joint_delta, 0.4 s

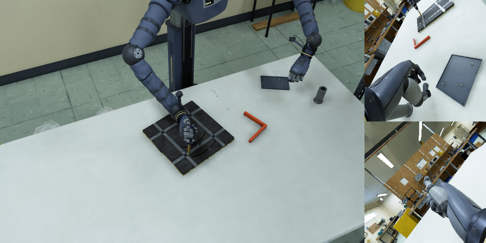R joints 49 64 -100 82 120 71 55, 594 -469 198, 94 33 11, 31 -93 19, 0, tips 54 100 78, 22 34 62, 6 30 59, -11 27 53, -27 39 71. L joints 61 44 -82 77 -75 50 120, 557 187 73, 0 0 -100, -22 97 0, 1, tips 18 -35 106, 18 -59 108, 6 -44 74, -10 -40 66, -21 -39 59. Torso joints 740. Base. Camera 1246 -1119 1369, -49 41 -77, 64 77 0

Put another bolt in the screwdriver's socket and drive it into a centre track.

R495495499493499504508500t500500500i500501499m500502500r501501498l500501497 L501499500499500501501499t500500500i500500500m500500500r500500500l500500500
